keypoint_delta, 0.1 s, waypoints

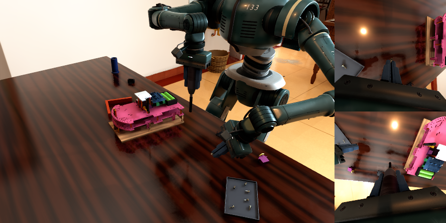R 88 392 847, 0 100 -1, -85 0 52, 31. L 164 564 675, -48 82 29, -20 -43 88, 2. Base. Camera 634, 0 51 86, 100 0 0

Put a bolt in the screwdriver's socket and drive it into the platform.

R500499500473501516527500484 L505525559453436529435429537 B500501500
